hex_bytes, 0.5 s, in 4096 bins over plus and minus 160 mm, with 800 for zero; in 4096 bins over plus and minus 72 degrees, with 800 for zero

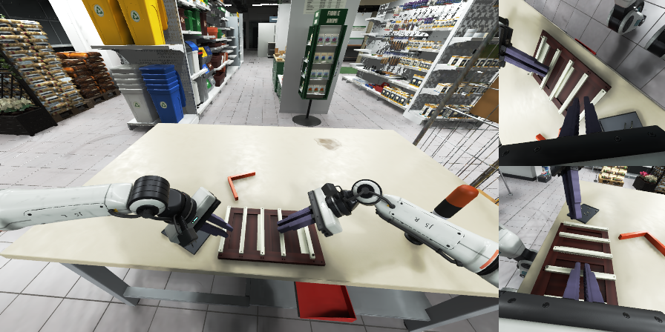R 106 486 306, -75 66 5, 6 0 100, 9. L -70 460 277, 45 86 24, -62 49 -61, 11. Base. Head 4 38. Camera 524, 0 61 79, 100 0 0

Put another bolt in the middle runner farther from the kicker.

800800800800800800ED157D9547067C870BA1CE9A800800800800800
